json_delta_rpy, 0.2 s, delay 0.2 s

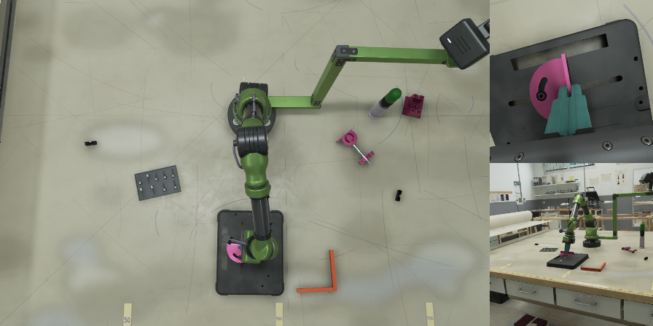R 450 -31 70, -1 -26 -96, -100 8 -1, 4. Camera 417 -34 1364, -18 1 -98, 0 100 1

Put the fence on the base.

{"arm": {"position": {"x": 1.6, "y": 0.6, "z": -1.2}, "rotation": {"roll": 0.1, "pitch": 0.3, "yaw": 0.5}, "grip": 0.00}}
